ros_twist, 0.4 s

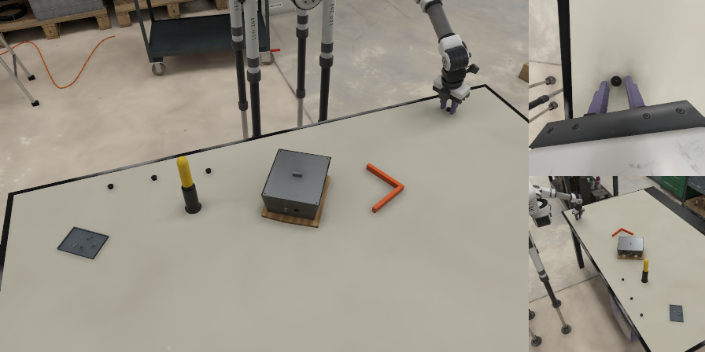R 586 423 15, -9 24 -97, 94 34 0, 30. Base. Camera 1576 -527 954, -67 18 -72, 29 95 -4

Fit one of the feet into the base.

twist: {linear: {x: 0.000, y: 0.000, z: 0.000}, angular: {x: 0.00, y: 0.00, z: 0.00}}
gripper: {position: 0.000}
cmd_vel: {linear: {x: 0.000, y: 0.000}, angular: {z: 0.000}}
